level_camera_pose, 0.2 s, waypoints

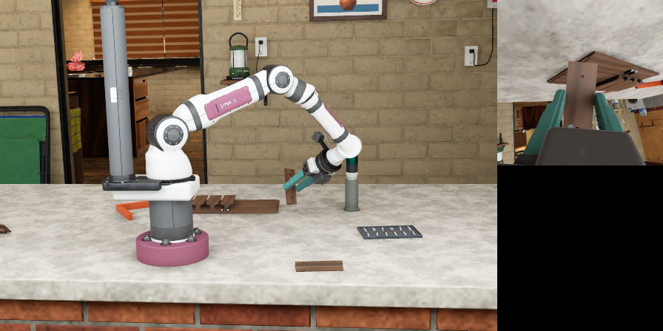R 119 406 1844, -57 57 59, -80 -23 -55, 36. Camera 487, 0 18 98, 100 2 0
R530601711443557559420477445036

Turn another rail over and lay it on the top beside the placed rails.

R525600714447567553417472452031
